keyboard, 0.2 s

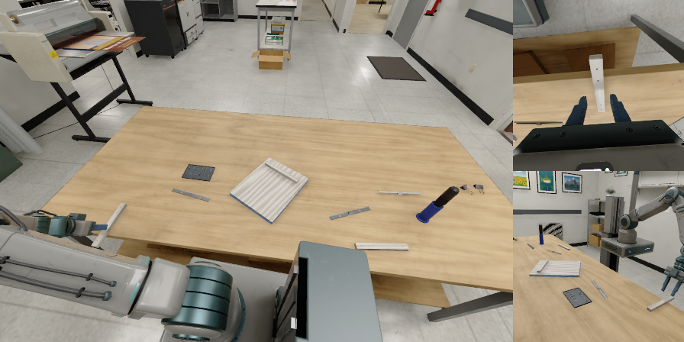R -613 725 389, 8 87 49, -99 1 14, 42. Base. Head -80 47. Camera 785, 0 73 69, 100 0 0

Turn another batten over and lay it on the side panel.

> d2 r2 w19 k13 j2
